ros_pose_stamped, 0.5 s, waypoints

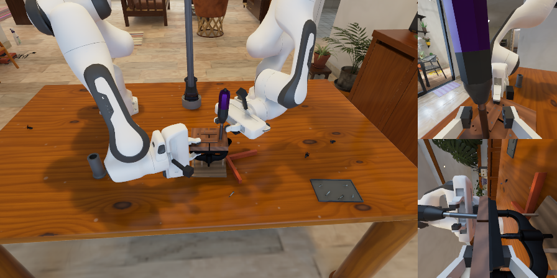R 497 13 133, -34 94 0, 0 0 -100, 34. L 473 101 206, 51 -86 4, -86 -51 -1, 40. Camera 1118 3 669, -78 6 -63, 7 100 1
right_pose: {position: {x: 0.4972, y: 0.0135, z: 0.1327}, orientation: {x: -0.698, y: -0.124, z: 0.124, w: 0.695}}
right_gripper: {position: 0.0336}
left_pose: {position: {x: 0.4730, y: 0.1011, z: 0.2063}, orientation: {x: 0.601, y: -0.346, z: 0.628, w: 0.353}}
left_gripper: {position: 0.0400}

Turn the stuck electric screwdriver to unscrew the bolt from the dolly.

right_pose: {position: {x: 0.4956, y: 0.0159, z: 0.1327}, orientation: {x: -0.697, y: -0.125, z: 0.124, w: 0.695}}
right_gripper: {position: 0.0000}
left_pose: {position: {x: 0.4785, y: 0.0998, z: 0.2071}, orientation: {x: 0.509, y: -0.487, z: 0.517, w: 0.485}}
